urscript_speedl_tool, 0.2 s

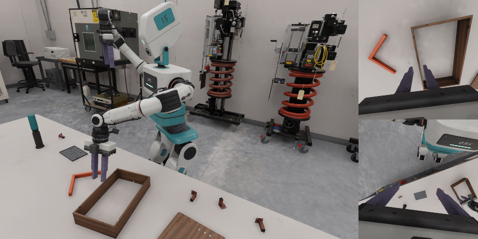R -412 177 1199, 0 100 0, 51 0 -86, 128. L -329 585 679, -7 97 -22, 94 -1 -34, 35. Base. Camera 687, 1 40 92, 100 -4 0

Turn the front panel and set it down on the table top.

speedl(in_tool([0.000, 0.000, 0.000, 0.00, 0.00, 0.00]), a=5) # right
rq_move(0) # right
speedl(in_tool([-0.030, 0.003, 0.078, 0.00, -0.06, -0.12]), a=5) # left
rq_move(186) # left
set_base([0.000, 0.000, 0.00])
